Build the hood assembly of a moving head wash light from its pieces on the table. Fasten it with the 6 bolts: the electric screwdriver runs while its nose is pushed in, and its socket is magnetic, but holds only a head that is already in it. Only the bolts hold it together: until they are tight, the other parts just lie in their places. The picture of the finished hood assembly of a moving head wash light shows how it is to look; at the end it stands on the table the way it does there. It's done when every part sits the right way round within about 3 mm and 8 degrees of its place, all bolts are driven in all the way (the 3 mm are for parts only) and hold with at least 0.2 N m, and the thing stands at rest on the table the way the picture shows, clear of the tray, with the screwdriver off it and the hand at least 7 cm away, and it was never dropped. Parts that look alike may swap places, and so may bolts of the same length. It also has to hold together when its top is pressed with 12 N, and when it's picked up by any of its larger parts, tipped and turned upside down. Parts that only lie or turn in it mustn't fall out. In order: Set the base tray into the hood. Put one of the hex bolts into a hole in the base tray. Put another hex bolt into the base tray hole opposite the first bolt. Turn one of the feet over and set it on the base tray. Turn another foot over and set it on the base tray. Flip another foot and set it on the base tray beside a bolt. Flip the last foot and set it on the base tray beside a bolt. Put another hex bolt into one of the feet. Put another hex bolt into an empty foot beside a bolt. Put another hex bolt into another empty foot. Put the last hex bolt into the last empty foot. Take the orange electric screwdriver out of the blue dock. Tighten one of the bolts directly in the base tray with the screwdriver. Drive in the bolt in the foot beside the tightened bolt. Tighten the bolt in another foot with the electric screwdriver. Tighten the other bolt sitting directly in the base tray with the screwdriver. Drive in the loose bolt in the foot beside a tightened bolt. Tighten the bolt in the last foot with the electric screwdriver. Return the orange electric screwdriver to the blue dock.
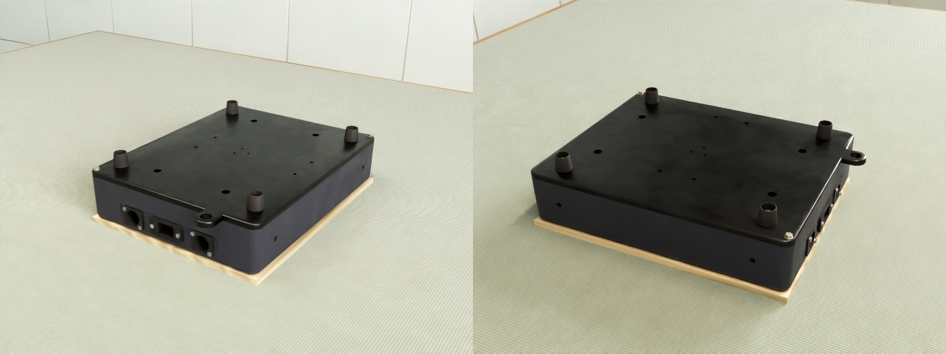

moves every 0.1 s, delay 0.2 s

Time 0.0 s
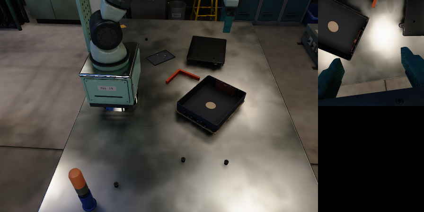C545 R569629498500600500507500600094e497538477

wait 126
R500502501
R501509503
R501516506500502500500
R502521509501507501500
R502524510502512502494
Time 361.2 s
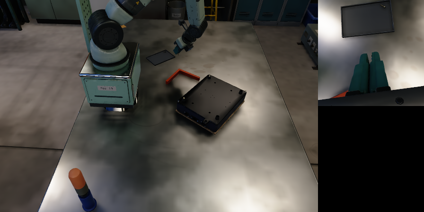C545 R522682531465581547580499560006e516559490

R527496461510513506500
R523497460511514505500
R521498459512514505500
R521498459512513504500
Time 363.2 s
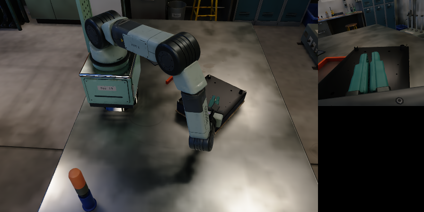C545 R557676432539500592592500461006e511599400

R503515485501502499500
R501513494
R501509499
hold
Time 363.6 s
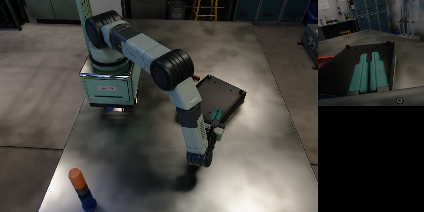C545 R558681422543495590590500457006e507610394

hold
hold
R500500500
hold
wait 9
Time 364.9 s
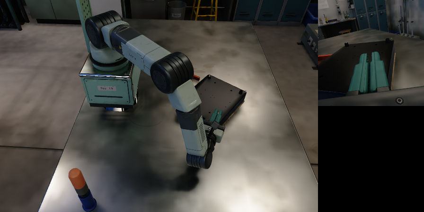C545 R559683422543496590590500457006e507612394

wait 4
R500502500500500499500
R500503500
R500503500501500499500
R500503500
R500504500
hold
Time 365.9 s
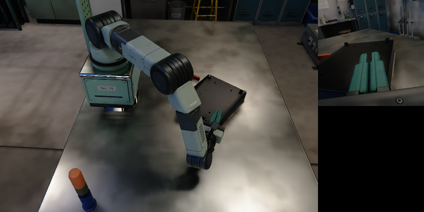C545 R559684422543495590590499457006e507614394

hold
hold
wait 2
Re494500495
hold
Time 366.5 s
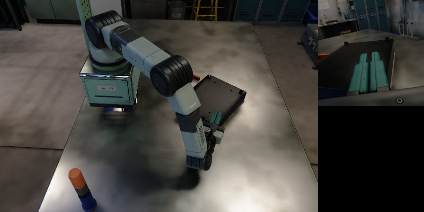C545 R559685422543494590590499457006e507615394

hold
R500501500499500500500
R499502500498500500500
hold
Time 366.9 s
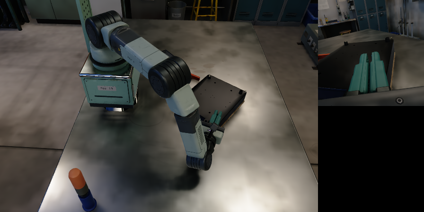C545 R559685422543494590590499457006e506615393

R500501500
R500502500
R500502500
R499502500
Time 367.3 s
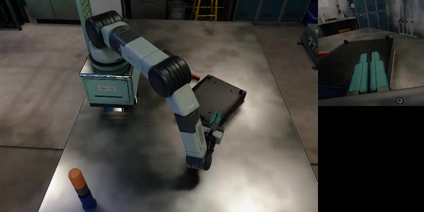C545 R559685422543496590590498457006e506615393

R499502500
R499502500
R499501500
hold
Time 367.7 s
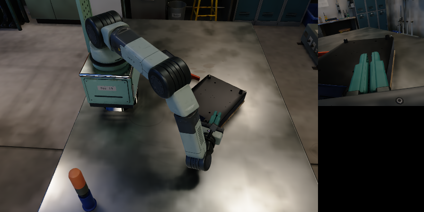C545 R558686422543496590590498457006e506616393

hold
Re493500494
hold
hold
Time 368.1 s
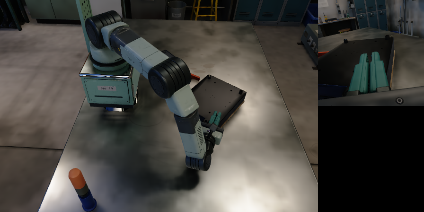C545 R558686422543495590590498457006e506616393

hold
hold
hold
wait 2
R500501500500500500520
